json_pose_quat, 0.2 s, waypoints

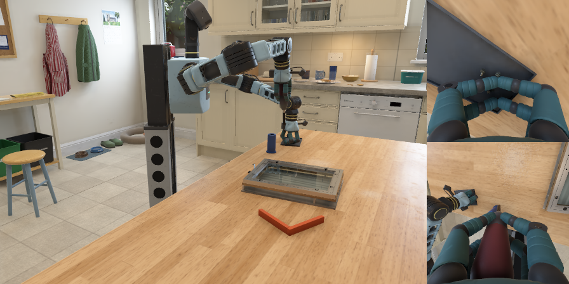R 444 -125 275, 13 26 -96, -35 -89 -29, 6, tips 20 -10 129, 19 12 128, -19 9 128, -19 -11 129. L 529 108 -6, -1 0 -100, 27 -96 0, 0, tips 19 5 108, 19 -5 108, -19 -6 108, -19 6 108. Base. Camera 198 -1501 485, -4 96 -28, 100 3 -1
{"right": {"position": [0.444, -0.125, 0.275], "rotation": [0.143, -0.971, 0.187, -0.038], "gripper": 0.006, "thumb": [0.020, -0.010, 0.129], "index": [0.019, 0.012, 0.128], "middle": [-0.019, 0.009, 0.128], "ring": [-0.019, -0.011, 0.129]}, "left": {"position": [0.529, 0.108, -0.006], "rotation": [0.001, 0.991, 0.137, -0.003], "gripper": 0.000, "thumb": [0.019, 0.005, 0.108], "index": [0.019, -0.005, 0.108], "middle": [-0.019, -0.006, 0.108], "ring": [-0.019, 0.006, 0.108]}, "base": [0.000, 0.000, 0.000]}

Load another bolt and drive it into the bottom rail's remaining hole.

{"right": {"position": [0.444, -0.125, 0.276], "gripper": 0.000, "thumb": [0.018, -0.001, 0.125], "index": [0.021, -0.009, 0.117], "middle": [-0.016, -0.004, 0.122], "ring": [-0.017, 0.009, 0.119]}, "left": {"position": [0.530, 0.108, -0.007], "rotation": [0.001, 0.991, 0.137, -0.004], "thumb": [0.019, 0.004, 0.107], "index": [0.019, -0.002, 0.106], "middle": [-0.019, -0.002, 0.106], "ring": [-0.019, 0.002, 0.106]}}
